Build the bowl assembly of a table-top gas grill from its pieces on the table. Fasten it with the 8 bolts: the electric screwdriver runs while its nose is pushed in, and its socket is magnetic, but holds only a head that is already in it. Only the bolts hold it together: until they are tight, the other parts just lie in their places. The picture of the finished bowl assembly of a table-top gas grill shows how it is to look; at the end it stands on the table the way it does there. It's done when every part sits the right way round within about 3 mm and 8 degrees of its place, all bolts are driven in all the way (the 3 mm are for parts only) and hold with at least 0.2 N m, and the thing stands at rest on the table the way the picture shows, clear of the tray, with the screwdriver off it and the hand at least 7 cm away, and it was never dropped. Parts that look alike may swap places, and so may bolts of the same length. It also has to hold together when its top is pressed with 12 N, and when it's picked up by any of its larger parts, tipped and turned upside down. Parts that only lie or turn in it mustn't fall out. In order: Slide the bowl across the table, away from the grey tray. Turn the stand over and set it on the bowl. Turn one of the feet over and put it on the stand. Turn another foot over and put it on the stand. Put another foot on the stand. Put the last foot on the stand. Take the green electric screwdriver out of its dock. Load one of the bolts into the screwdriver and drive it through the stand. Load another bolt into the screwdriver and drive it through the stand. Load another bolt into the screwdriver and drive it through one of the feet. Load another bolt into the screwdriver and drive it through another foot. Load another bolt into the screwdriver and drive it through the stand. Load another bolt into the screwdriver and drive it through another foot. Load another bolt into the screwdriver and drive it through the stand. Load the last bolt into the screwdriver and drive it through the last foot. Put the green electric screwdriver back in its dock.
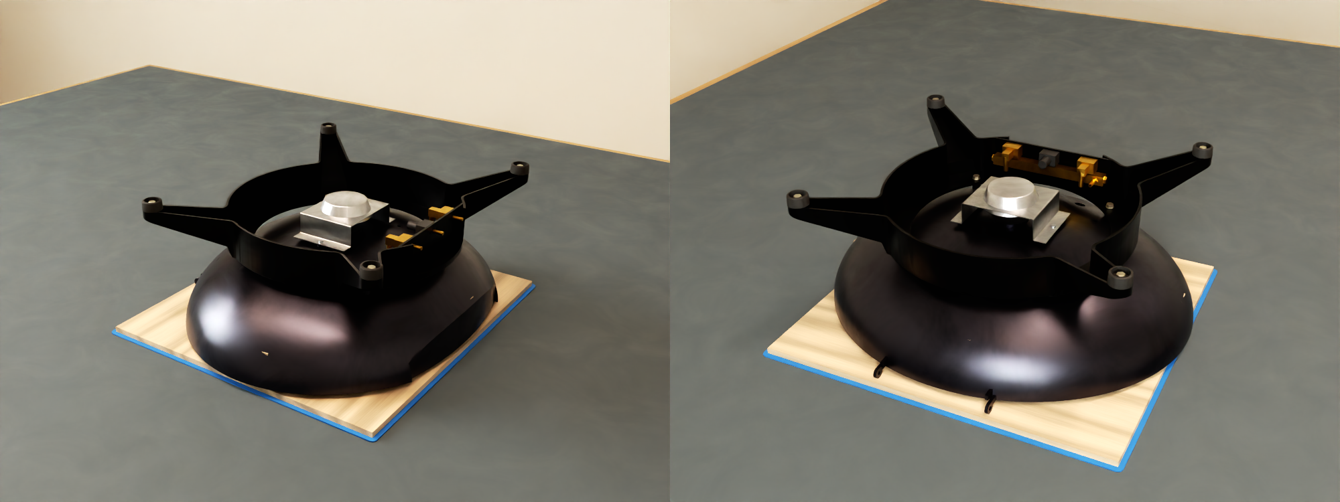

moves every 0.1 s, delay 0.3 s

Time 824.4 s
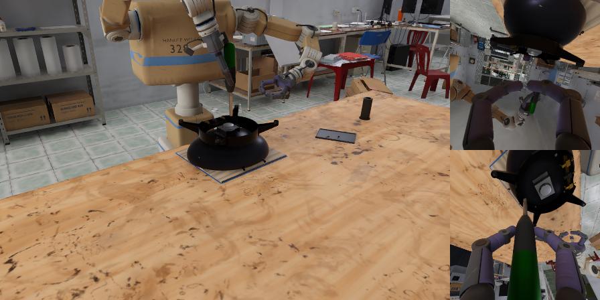C526 R500565500537592509494493600027t500478646i500521646e421496523 L533592552421527444562527426006t500511630i500489631e592553646

R521503543509514496500 L507510497530490504500
R522503542508514497500 L509511498529489503500
R521503541508514497500e517507505 L511512499529487502500
R518502539508512497500 L513513500529486501500
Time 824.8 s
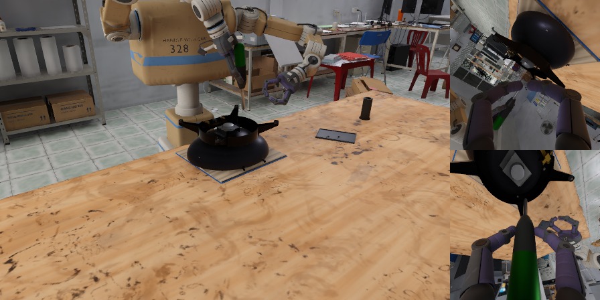C526 R510568519544589511516480597027t500478646i500521646e423500521 L537596550424543452564563456006t500511630i500489631e592552640

R513501531506510497500 L515513500529485500500
R508500521504507498500 L517513499528484499500
R504499512503504499500 L519512499526483498500
L521512501525482497500
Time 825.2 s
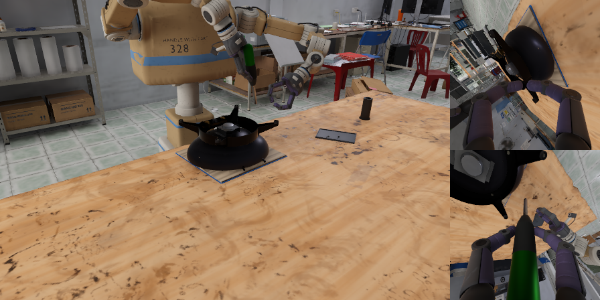C526 R520570535550586512533469589027t500478646i500521646e429503522 L542602549430558459565576497006t500511630i500489631e592550633

L523512502525481496500
L524512501524480495500
L525511501523479494500e495487477
L527510502521478492500e496481478
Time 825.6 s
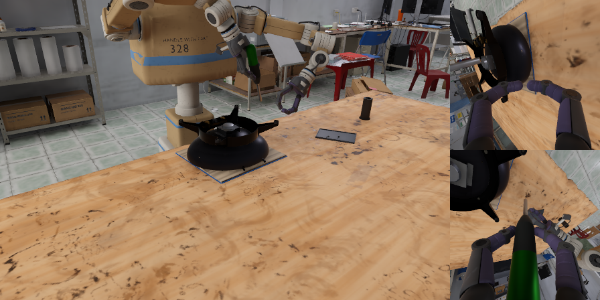C526 R523570541552585512539464585027t500478646i500521646e431504523 L551609549440573469561568540006t500511630i500489631e591548625

L530508502520477491500e495480479
L532507502519475490500e494480478
L533506502517474490500e492481479
L535503502516473489500
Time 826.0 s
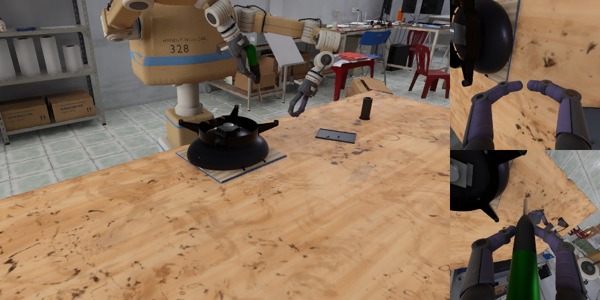C526 R523570541552585512538464585027t500478646i500521646e431504523 L562615550453586479548545575006t500511630i500489631e590544618

L535504504514473488500e490486479
L534505505513473487500e490487481
L533503503510474487500
L531506503509474487500
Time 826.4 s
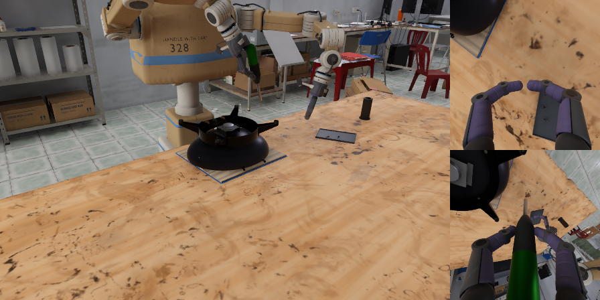C526 R523570541552584512538464585027t500478646i500521646e431504523 L577618550471595488520518596006t500511630i500489631e587536610

L526507502506478489500
L519512503505484492500
L512513502503490494500
L504510501
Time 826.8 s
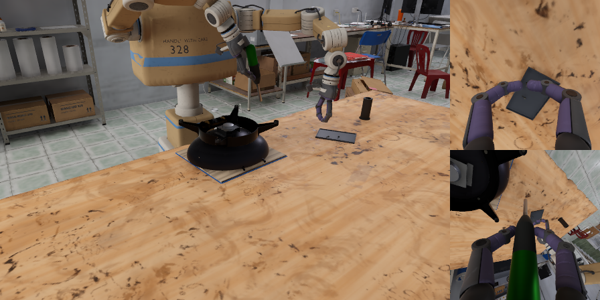C526 R523570541552584512538464585027t500478646i500521646e431505523 L592620552491600496484503599006t500511630i500489631e584533604

L499506501500499498500
hold
hold
hold
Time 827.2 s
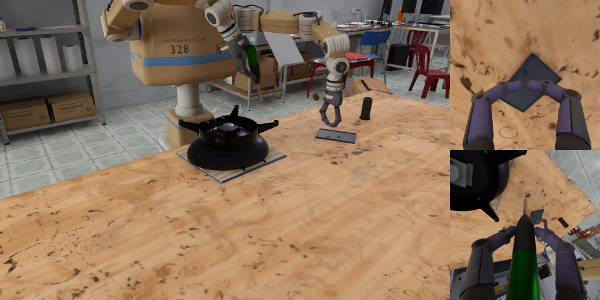C526 R523570541552584512538464585027t500478646i500521646e431505523 L598625552499600500469500595006t500511630i500489631e581536599

hold
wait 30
L498500502
L498506502
L498513501
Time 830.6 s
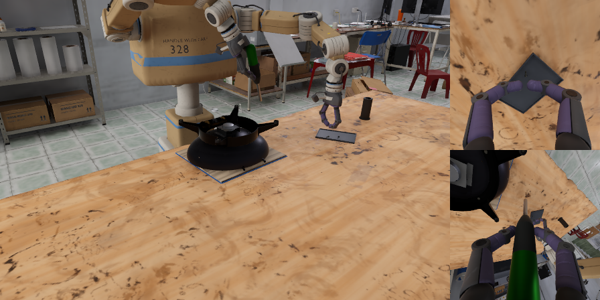C526 R523570541552584512538464585027t500478646i500521646e431505523 L598626552500600500469500595006t500511630i500489631e581536599

L498518501
L499519501
L498516501
L497511501
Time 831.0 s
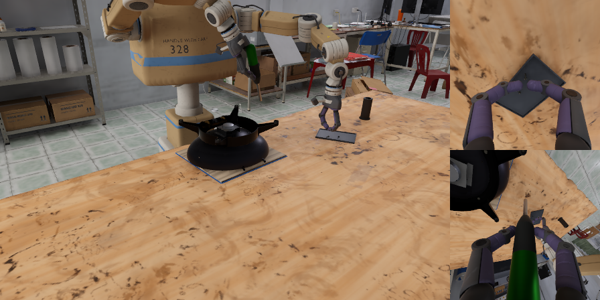C526 R523570541552584512538464585027t500478646i500521646e431505523 L598630552500600500469500595006t500511630i500489631e581538599

L497505503
L497502505
L496501507
L496501507
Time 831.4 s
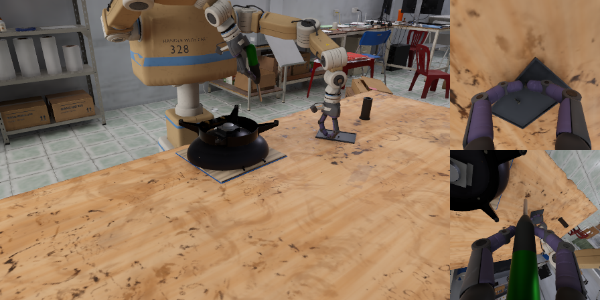C526 R523570541552584512538464585027t500478646i500521646e431505523 L598637552500600500469500595006t500511630i500489631e579543597

L496501506
L497501505
hold
hold
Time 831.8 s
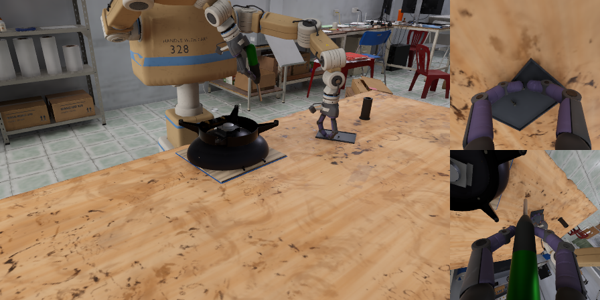C526 R523570541552584512538464585027t500478646i500521646e431505523 L598638554500600500469500595005t500511630i500489630e581543600

Li500499501
hold
Lt500501501
Li500499502
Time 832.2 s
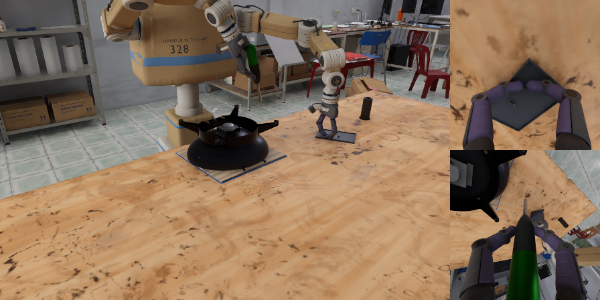C526 R523570541552584512538464585027t500478646i500521646e431505523 L597638555500600499469501595005t500511630i500489630e581543601

hold
hold
Lt500501501
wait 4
Lt500502501
hold
Li500498502
hold
Lt500496501i500504501
Lt500495500i500505500
Lt500495500i500505500
Lt500496500i500504500
Lt500499499i500504498
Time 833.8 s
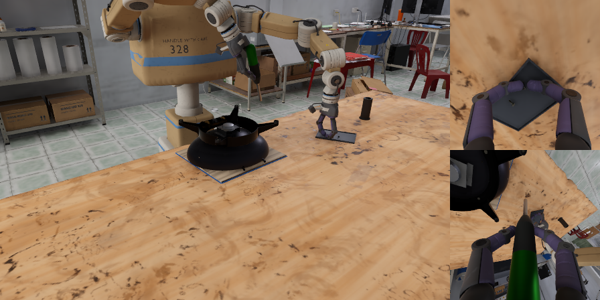C526 R523570541552584512538464585027t500478646i500521646e431505523 L597638555500600499469501595005t500511630i500490631e581543601

Lt500499498i500505497
L498501502t500498498i500506497
Lt500497498i500506497
Lt500496498i500507497
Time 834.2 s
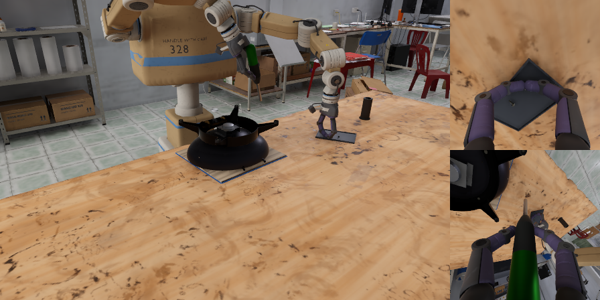C526 R523570541552584512538464585027t500478646i500521646e431505523 L597638554500600499469501595000t500507630i500493631e581543601

Li500508496
Lt500495497
Li500509495
Lt500494496i500510494
L498500502i500511494
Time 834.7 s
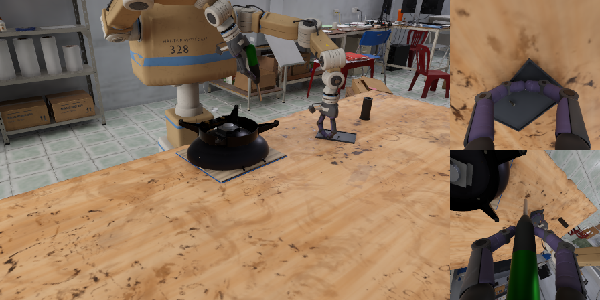C526 R523570541552584512538464585027t500478646i500521646e431505523 L597638554500600499469501595000t500507630i500494630e581543601

L498498502t500493496i500512493
L498494502
L497489502
L493482501498503499500
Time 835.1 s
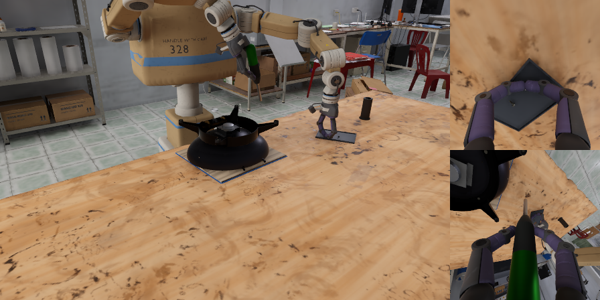C526 R523570541552584512538464585027t500478646i500521646e431505523 L597638554500600499469501595000t500507629i500494630e581543601

L488477501496508497500e511483515
Re501499500 L483474502492514494500
L478474503489519492500e515485530
L474473501486523491500t500496497i500508495
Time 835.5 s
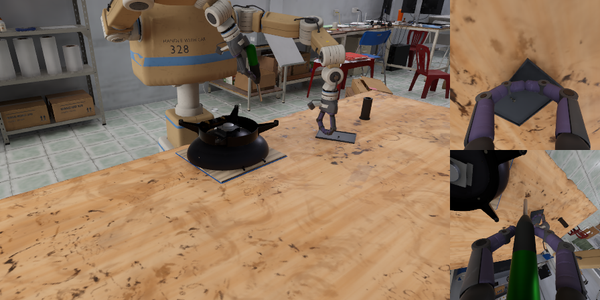C526 R523570541552584512538464585027t500478646i500521646e431505523 L596633555501600498472502596000t500507630i500494630e583541603

L472481503486526490500t500498498i500505497
L471482501485528490500t500498499
R498497500 L472483500485527490500
L471484501484527490500t500496498i500506496
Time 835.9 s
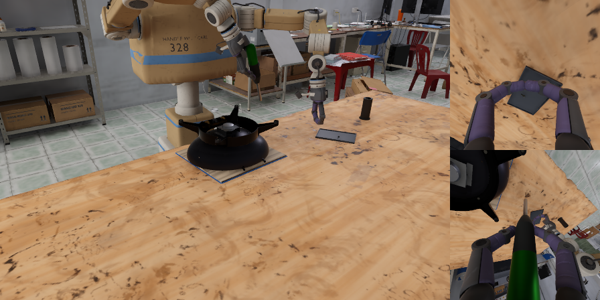C526 R523570541552584512538464585027t500478646i500521646e431504523 L588624555510597480501520598000t500507630i500494630e589534615

L472486502484527490500i500507496
L471487502484528489500
L472490502484527489500t500495497i500508495
L472492501484527490500i500509494
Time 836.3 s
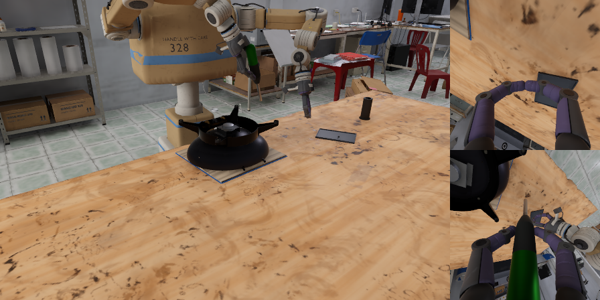C526 R523570541552584512538464585027t500478646i500521646e431504523 L576617554511589455540537584000t500507630i500494630e593534628

L472493501484528490500t500494496i500510493
L473493501484527490500t500495497i500509495
L473495500484527490500t500497499i500505497
L474496500483527489500
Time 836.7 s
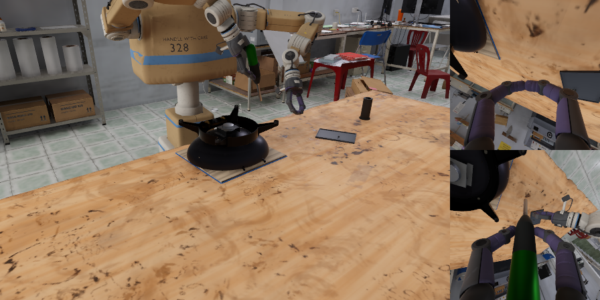C526 R523570541552584512538464585027t500478646i500521646e431504523 L565613554503575434573543552000t500507630i500494631e594539641

L474497499483528489500
L473499499483528489500t500497498
L472501499484528489500
L473502500484528489500e501508490
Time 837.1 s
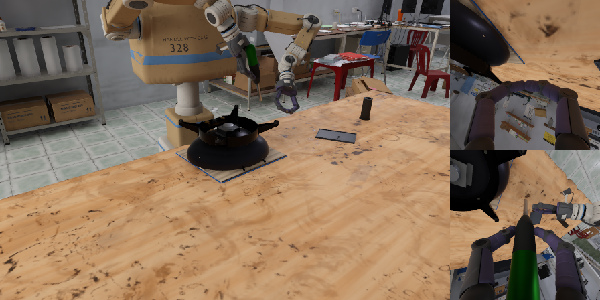C526 R523570541552584512538464585027t500478646i500521646e431504523 L555611554488563423590539517000t500507630i500494631e593544651

L475502500484527490500i500506496
L476502499485526490500i500507495
L476501499486523491500t500496497i500508495
L481498498490517493500t500495497i500509494
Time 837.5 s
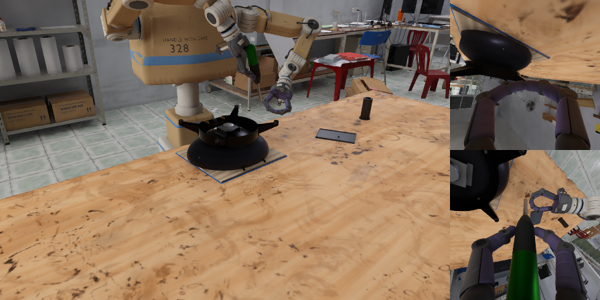C526 R523570541552585512538464585027t500478646i500521646e431504523 L543612553462547420593521469000t500507630i500494631e593547650

L486495498493512496500
L491492498
L494492498499503499500t500497499i500506497
hold
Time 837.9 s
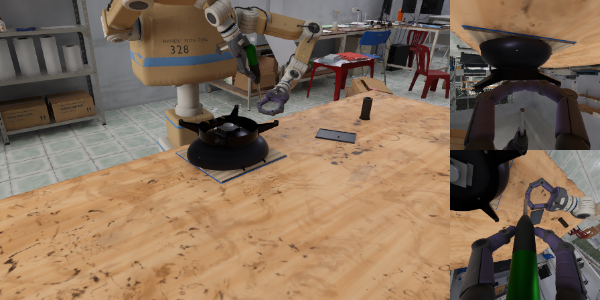C526 R523570541552585512538464585027t500478646i500521646e431505523 L534612553445539426581503441000t500507630i500494631e593550645

hold
Lt500497498
hold
hold
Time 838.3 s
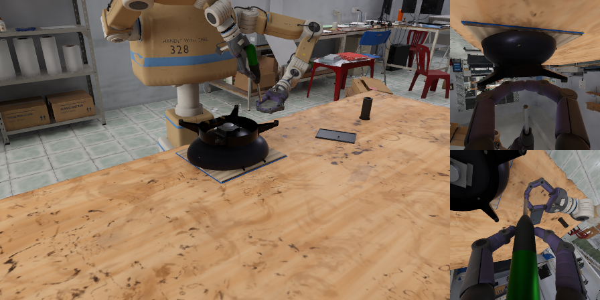C526 R523570541552584512538464585027t500478646i500521646e431505524 L532610552442538428578501438000t500507630i500494631e593549644

Li500506496
Lt500496497i500507495
Li500508494
Lt500495497i500509494
Lt500495496
Lt500495497
Lt500497498i500506496
hold
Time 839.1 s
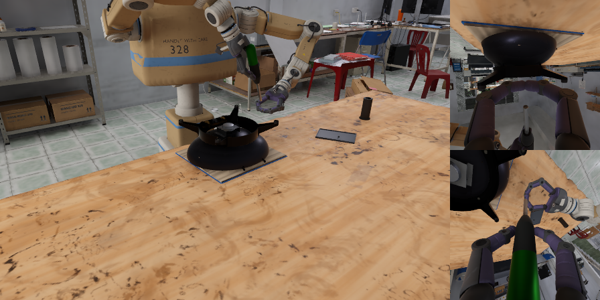C526 R523570541552584512538464585027t500478646i500521646e431505524 L532610552442538428578501438000t500507630i500495631e593549643

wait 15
R499503502
R500508503
R502512504
R502512504
R501511503
R499508503
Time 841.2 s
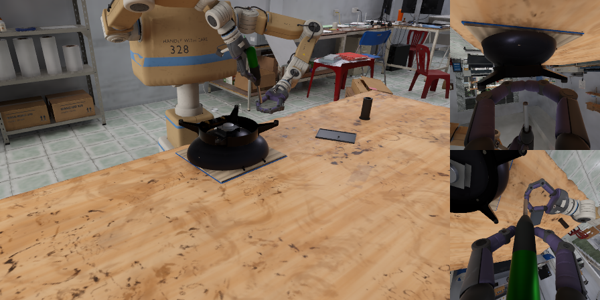C526 R523573542552584512538464585027t500478646i500521646e432506523 L532610552442538428578501438000t500507630i500495631e593549644

R499505502
R500503502
R500503502 L499498501
R499503502
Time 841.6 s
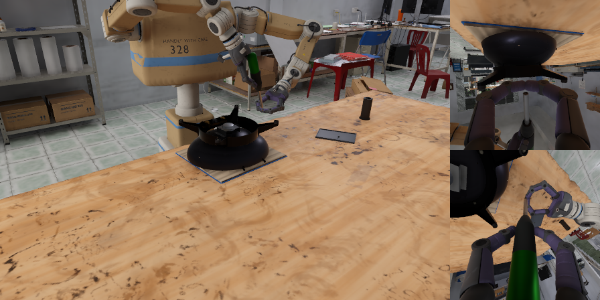C526 R524578543552585512538464585027t500478646i500521646e434509523 L532610552442538428578501438000t500507630i500495631e593549643

R499502502
R499501501
hold
R498500501 Li500507495
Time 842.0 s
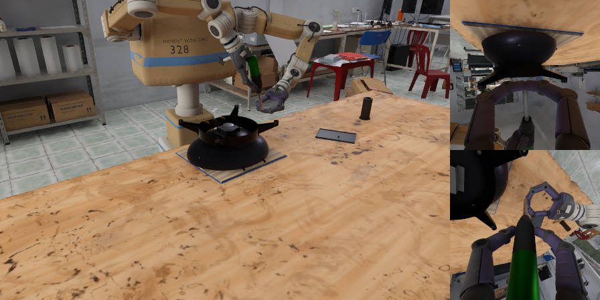C526 R525580543552584512538464585027t500478646i500521646e435510523 L533610552442538428578501438000t500507630i500495631e593549644

Lt500496498i500508495
hold
Lt500495497i500509494
Li500510493
Lt500494497i500511493
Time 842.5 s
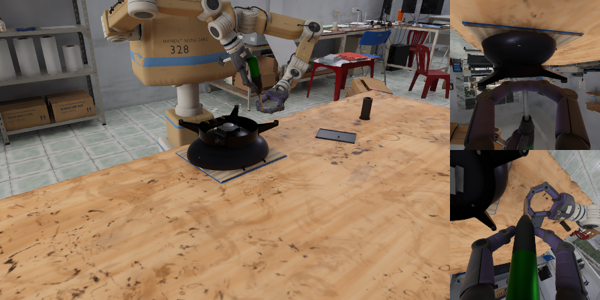C526 R525581544552584512538464585027t500478646i500521646e435511523 L533610552442538428578501438000t500507630i500494631e593549644

Lt500494496i500511492
Lt500493496i500512492
R499497501 Li500513491
R499495500
R499495500
hold
R499498501
R499499501499499499500
R499499500498493497500
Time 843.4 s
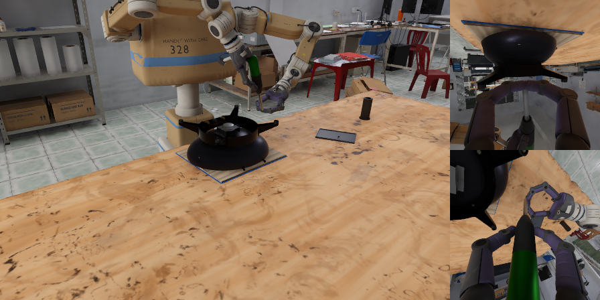C526 R525580543552585512538464585027t500478646i500521646e435511523 L532609552442538428578501438000t500507630i500494631e593549644

R498499499496486496500
R497499499495482495500e494501495
R497498500495481494500
R498498499495482493500
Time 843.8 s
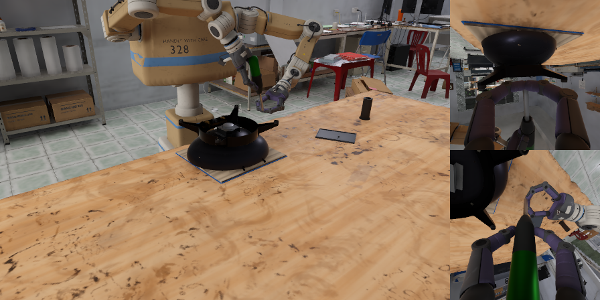C526 R525580544553584513535465587027t500478646i500521646e434511523 L533610552442538428578501438000t500507630i500494631e593549644

R499499498495481494500
R499498499495482494500
R499497500495481494500
R499497500495481494500
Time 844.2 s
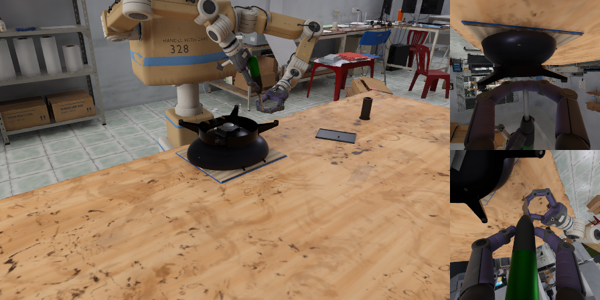C526 R525580543555581521512468594027t500478646i500521646e432512520 L533610552442538428578501438000t500507630i500494631e593549643

R499497500495481494500
R498498500495482494500
R498498500495482494500 Lt500494496i500511492
R497498499495481494500 Lt500497498i500507495
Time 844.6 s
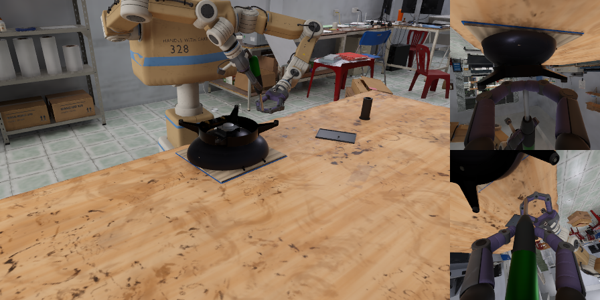C526 R525580543554578531480476595027t500478646i500521646e431513519 L533610552442538428578501438000t500507630i500495631e593549644

R498498498495481494500
R499498498495482494500 Lt500496498i500508495
R499499499495482494500
R499499500497488496500
